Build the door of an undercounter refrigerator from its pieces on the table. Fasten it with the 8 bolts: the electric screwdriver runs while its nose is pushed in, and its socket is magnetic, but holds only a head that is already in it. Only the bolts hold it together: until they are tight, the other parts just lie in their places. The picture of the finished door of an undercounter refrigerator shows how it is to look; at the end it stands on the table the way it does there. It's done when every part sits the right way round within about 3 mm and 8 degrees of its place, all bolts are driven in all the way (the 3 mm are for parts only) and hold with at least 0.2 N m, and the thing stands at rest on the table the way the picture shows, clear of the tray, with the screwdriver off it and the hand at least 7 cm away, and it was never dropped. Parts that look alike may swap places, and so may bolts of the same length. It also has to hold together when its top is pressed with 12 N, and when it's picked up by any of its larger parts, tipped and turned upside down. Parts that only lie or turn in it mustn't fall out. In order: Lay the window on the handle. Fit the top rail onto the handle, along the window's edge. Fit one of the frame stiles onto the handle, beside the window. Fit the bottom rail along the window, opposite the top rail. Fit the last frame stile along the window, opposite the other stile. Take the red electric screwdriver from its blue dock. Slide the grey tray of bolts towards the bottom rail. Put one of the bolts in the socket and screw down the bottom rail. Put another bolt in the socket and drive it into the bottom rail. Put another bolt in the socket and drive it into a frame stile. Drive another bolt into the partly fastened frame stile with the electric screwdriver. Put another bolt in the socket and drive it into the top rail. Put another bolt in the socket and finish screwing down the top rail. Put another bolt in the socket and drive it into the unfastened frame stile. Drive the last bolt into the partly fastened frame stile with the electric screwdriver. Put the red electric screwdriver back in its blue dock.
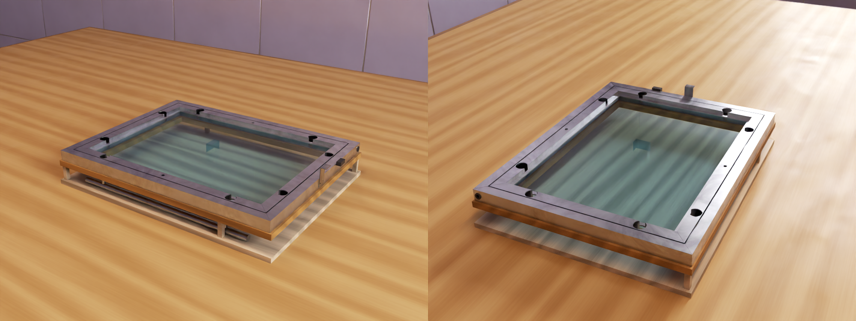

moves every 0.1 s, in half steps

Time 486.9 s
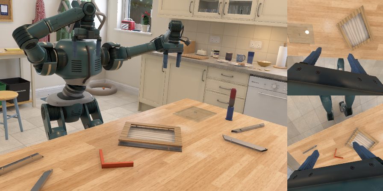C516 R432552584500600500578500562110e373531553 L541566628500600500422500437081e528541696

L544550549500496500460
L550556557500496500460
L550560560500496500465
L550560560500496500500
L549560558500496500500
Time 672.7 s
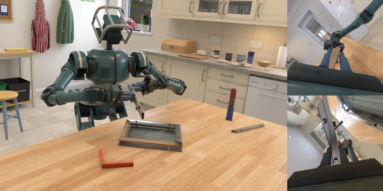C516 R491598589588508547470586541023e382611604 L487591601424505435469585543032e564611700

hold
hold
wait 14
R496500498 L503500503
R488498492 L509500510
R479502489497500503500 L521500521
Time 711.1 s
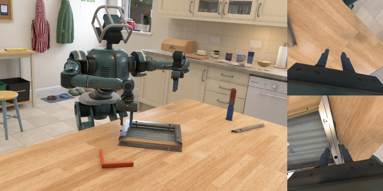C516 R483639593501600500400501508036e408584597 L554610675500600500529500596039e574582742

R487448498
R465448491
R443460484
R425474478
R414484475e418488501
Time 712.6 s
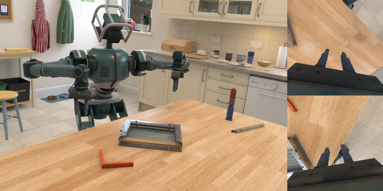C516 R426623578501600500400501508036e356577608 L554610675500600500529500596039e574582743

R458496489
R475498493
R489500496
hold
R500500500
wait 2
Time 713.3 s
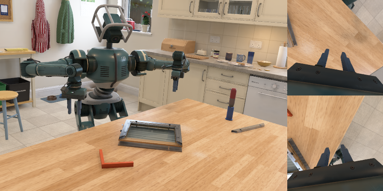C516 R419623576501600500400501508036e352577610 L554610675500600500529500596039e574582743

hold
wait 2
B499502495
B497506482
B494511464
B491517449
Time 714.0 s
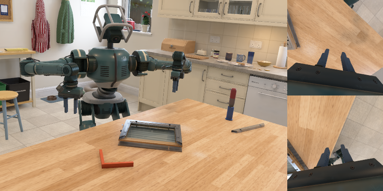C516 R412623581501600500401501515036e349577617 L553610670500600500536500593039e577582738

B489521438
B488523432
B489522432
B490520439
B492516451
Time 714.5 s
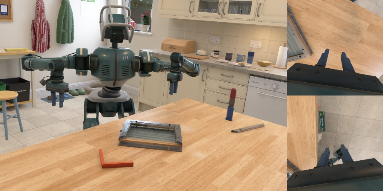C516 R390623601501600500407501538036e337577651 L548610655500600500557500582039e587582716

B494511466
B497505483
B497503489
B494505480
B489509462
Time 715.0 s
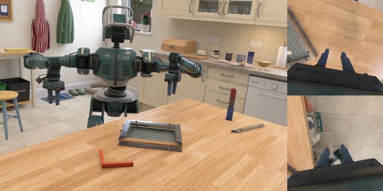C516 R383623610501600500411501545036e335577665 L545610651500600500563500577039e589582707

B485513446
B482516436
B481518432
B482518433
B484516441
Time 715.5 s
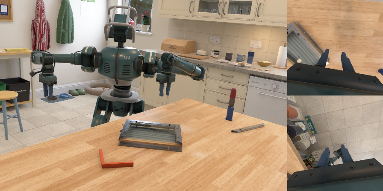C516 R366623640501600500424501565036e331577702 L533610642500600500580500561039e589582687

B487512453
B491508469
B497503487
hold
hold
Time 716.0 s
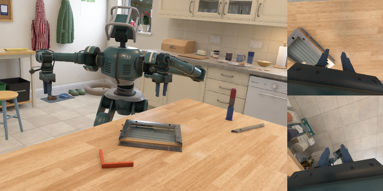C516 R362623650501600500429501570036e333577719 L529610639500600500584500554039e588582678

hold
hold
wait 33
L503500500500500500509
L510502499499496499500
L523504496500490497500
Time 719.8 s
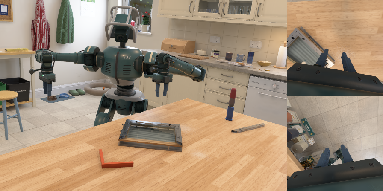C516 R362623650501600500429501570036e333577719 L530610639501600499583500555048e588581679

L543510494500484494500
L561514491498478491500
L576516489496470490500
L584516487498466489500
L587518487498466489500
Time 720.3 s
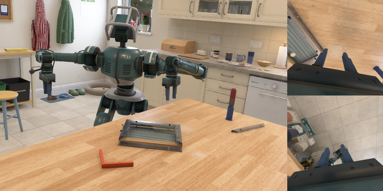C516 R362623650501600500429501570036e333577719 L546614636508600499569495573048e593579688

L587518487497466487500
L587516487497466487500
L589516485498464489500
L590516487498464489500
L589516488498466486500
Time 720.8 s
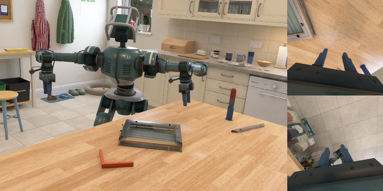C516 R362623650501600500429501570036e333577719 L570618632518598502541491591048e595577697

L589514488498466486500
L589514488497466487500
L587516490497466487500
L588520491497466487500
L588520491497466487500
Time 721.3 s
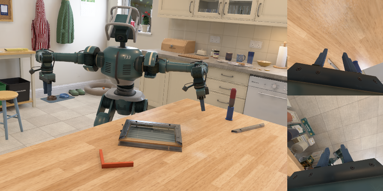C516 R362623650501600500429501570036e333577719 L593623629528596507510490599048e596576699

L588518491497466487500
L586518488497466487500
L587518487498466489500
L586516485498466489500
L585514484497466487500
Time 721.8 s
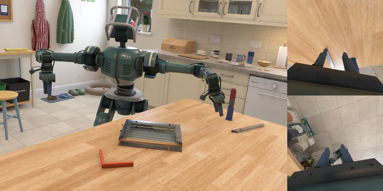C516 R362623650501600500429501570036e333577719 L617628626535592515478492597048e594579693

L585514484497466487500
L586516485497466487500
L582526486497470487500e476518443
L570536489498474489500
L546550491498482491500
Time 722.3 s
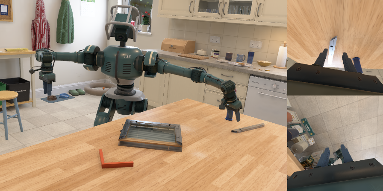C516 R362622650501600500429501570036e333576719 L638634623539589524450498587048e589585680

L522556494
L507546496500498497500
L502528496
L499514496
hold
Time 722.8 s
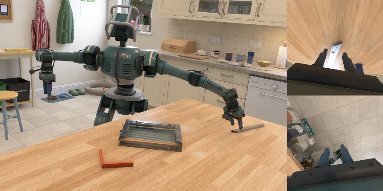C516 R362623650501600500429501570036e333576719 L641644622540588526446499584048e585589675

L500500500
hold
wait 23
L500502500
L501508501
L505516503499500501500
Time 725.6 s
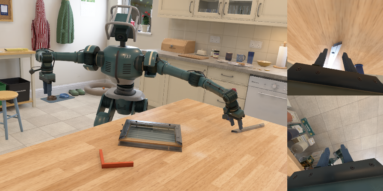C516 R362623650501600500429501570036e333576719 L642645622540588526446499584048e585589675

L511526506497500500500
L512530508
L509524508
L507516505
L505510503
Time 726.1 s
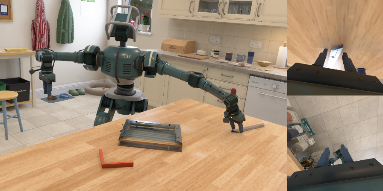C516 R362623650501600500429501570036e333576719 L644650624540588525447501584048e585591676

L504508502
hold
L500502500
L500500500500500500460
L501500501500500500460
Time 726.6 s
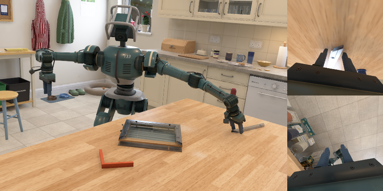C516 R362623650501600500429501570036e333576719 L644651624540588525447500585042e585591675

L500500500500500500460
L500500500500500500462
hold
hold
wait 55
R500494500 L500494500
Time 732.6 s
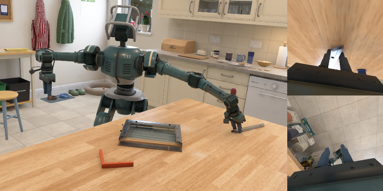C516 R362623650501600500429501570036e333576719 L644651624540588525447500585028e585591675

R500480500e500480500 L500480500e501480501
R500464500e500462500 L500462500e501460501
R500454500e500450500 L500452500e500450500
R500452500e500450500 L500452500e500452500
R500460500e500458500 L500460500e497458500
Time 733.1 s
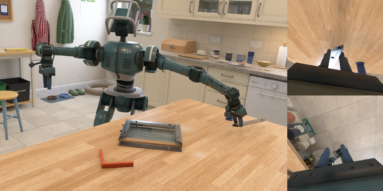C516 R362612650500600500429501570036e333567719 L645641624540589524447501585028e585582676

R500476500 L500476500
hold
hold
hold
hold
hold
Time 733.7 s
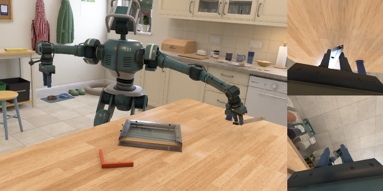C516 R362610650501600500429501570036e333564719 L645639624539589524447500585028e585579675

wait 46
L500496500
L499488501
L493478501
L475464498
L458450497
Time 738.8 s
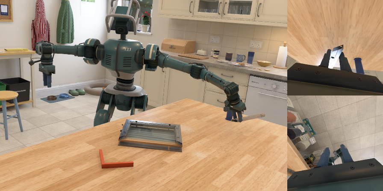C516 R362610650501600500429501570036e333564719 L641633624540588524447501585028e587577678

L441438496
L431434497
L421436495
L415440495
L408448496
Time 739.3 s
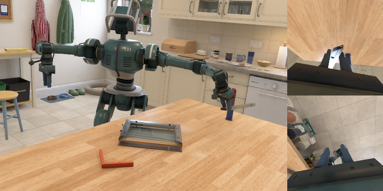C516 R362610650501600500429501570036e333564719 L621617623540588524447501585028e591572685

L404458497
L404468494
L406476490e494494484
L411486490e493482480
Re500502500 L417492491e493474480
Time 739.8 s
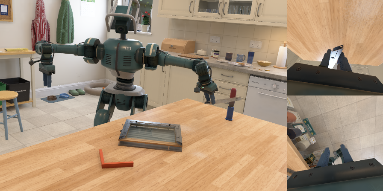C516 R362610650501600500429501570036e333563719 L597610622540588524447501585028e590569683

L417496494e490472477
Re500504500 L411498493e487472474
L403500493e484474466
L399500491e478478460
Re500502500 L399498491e473480457
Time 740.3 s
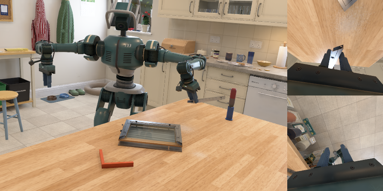C516 R362610650501600500429501570036e333563719 L572610620540588524447501584028e586563675

L401498491e469480456
Re500506500 L403496493
L400496495e459482454
Re499510499 L400492495e455470455
L400486493e445450453
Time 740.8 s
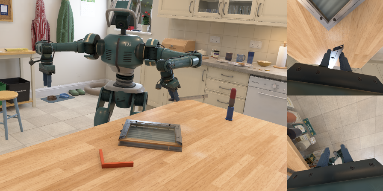C516 R362610650500600500429501570036e333563719 L546609618540589524447501585028e576557662

Re499510499 L408488493e440450460
L417484491e440448468
Re499492501 L435486496
L455490497
L475498498
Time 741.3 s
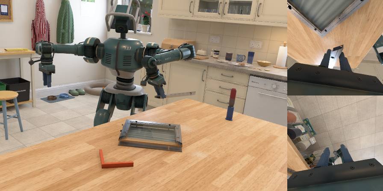C516 R362610650501600500429501570036e333564719 L529605617540589524447501584028e563546653

L492504499
L497500500
hold
L500500500
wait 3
B500500501
B502498509
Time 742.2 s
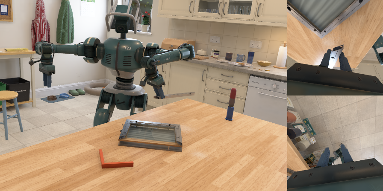C516 R362610649501600500429501570036e333564718 L528606617539589524446501584028e563546653

B504496522
B507494537
B509492551
B512490561
B513488569
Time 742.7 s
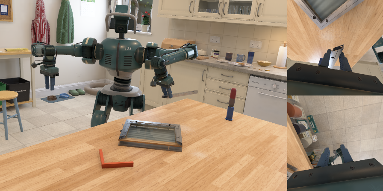C516 R372610632501600500419501559036e333564696 L541606624535589530435501576028e570546665

B514487574
B514488575
B514488573
B513489567
B511490558
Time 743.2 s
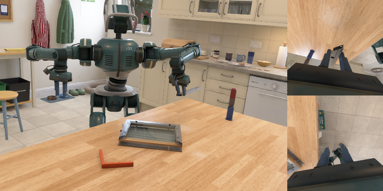C516 R396610605501600500407501536036e342564656 L561606641526589538417500556028e579546688

B509492548
B506494535
B503497520
B501499509
B501497512
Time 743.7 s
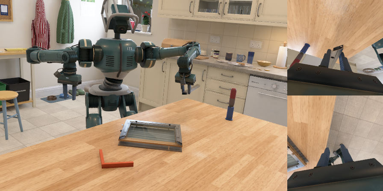C516 R409610596501600500403501525036e349564640 L568606651522589541411500546028e580546699

B502494525
B503490542
B504487555
B505484565
B506483571
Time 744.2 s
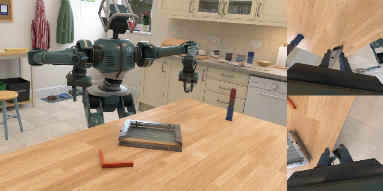C516 R425610587501600500400501510036e359564622 L574606666515589544405501532028e578546716

B507482574
B507482575
B506483571
B505485565
B504487555
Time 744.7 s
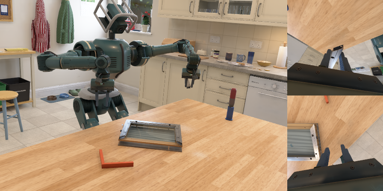C516 R455610578500600500401501483036e382564594 L578606693503589546400501506028e570546742

B503490543
B502493529
B501497514
hold
hold
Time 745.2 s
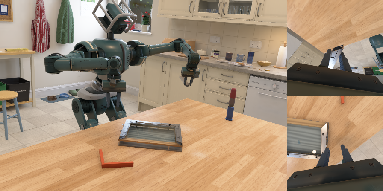C516 R466610577500600500403501474036e392564586 L578606703499589546400501497028e565546751

hold
hold
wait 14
R500500500500500500510
R501498501500502500500 L499500496500496500500
R507498505500504500500 L496498490500492497500
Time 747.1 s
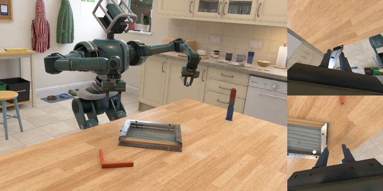C516 R466610577501600500403501475047e392564586 L578606703498589546400501496028e565546751

R512496508503508500500 L493496483500484497500
R518494511504512499500 L492496475499476496500
R527490516504516499500 L489494467499470496500
R534488520506518500500 L488494462499468493500
R538486522507522499500 L488494460499466493500
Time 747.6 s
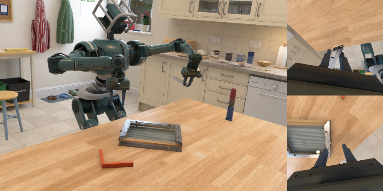C516 R472608580501600504401502486046e397564585 L576604696492589544404505474028e565546745

R538486522507524499500 L488494460498464494500
R538484522507524499500 L488494460498464494500
R538484522507524499500 L488494460499466493500e496492471
R540484524507524499500 L488494460499466493500
R540486524507524499500 L485494459498464494500
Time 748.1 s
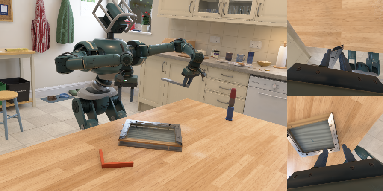C516 R482604586503599510400503509046e407563584 L573603685484591539418510444028e564545736

R541486525507524499500 L487496461498464494500
R542484524506524498500 L487494461499464493500
R542482524506524498500 L487494458499466493500
R542484524507524499500 L488494457498466494500
R541484522507524499500 L490496458498466494500e493492477
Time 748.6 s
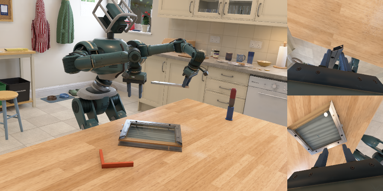C516 R494600592507599515405502531046e416561583 L569601674478593531441513420028e563545730

R541484522507524499500 L491496460498464494500
R540484524507524499500 L490496458499464493500
R541486525507524499500 L490496458498464494500
R541486525507524499500 L490494458498466494500
R541484525507524499500 L488492457498464494500
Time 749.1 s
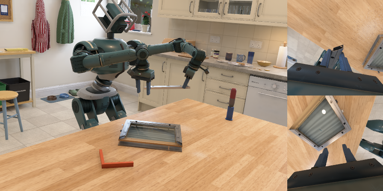C516 R504596599511598519414500551046e425560584 L566600664475594521471513405028e561543724

R540484524506524498500 L488492457499464493500
R541484522506524498500 L488494460499466493500
R541484522509524498500 L487494458498466494500e488488481
R541484522509524498500 L490494458498464494500
R540486521507524499500 L491492457498464494500
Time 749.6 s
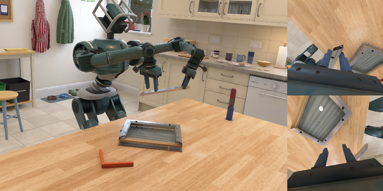C516 R515592605517596522427497569046e433558586 L563599652475596512504513401028e559542718

R541486522507524499500 L491494457498466494500
R541490525507522499500 L493496458498466491500
R540498524504520499500 L491496460498464491500
R534514523504516499500e521498508 L491494460498464494500
R527528521504512499500 L491492460498466494500
